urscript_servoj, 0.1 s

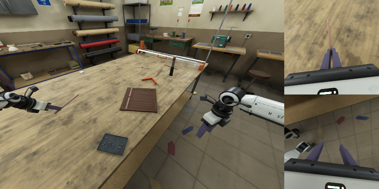R joints 83 48 -94 92 -95 81 8, 495 -264 835, 0 0 -100, 59 -80 0, 67. L joints 75 81 -101 57 -56 36 -39, 497 701 822, 57 5 -82, 3 -100 -4, 8. Torso joints 344. Base. Camera 154 17 1325, 77 15 -62, 20 -98 0
servoj([1.4487, 0.8386, -1.6365, 1.6130, -1.6632, 1.4199, 0.1472]) # right
rq_move(121) # right
servoj([1.3062, 1.4219, -1.7654, 0.9963, -0.9786, 0.6276, -0.6888]) # left
rq_move(239) # left
set_torso([0.344])
set_base([0.000, 0.000, 0.0000])

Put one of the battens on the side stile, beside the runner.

rq_move(187) # right
servoj([1.4509, 1.4655, -1.7628, 1.1917, -1.3187, 0.7983, -0.4970]) # left
rq_move(255) # left
set_base([0.000, 0.000, 0.0001])
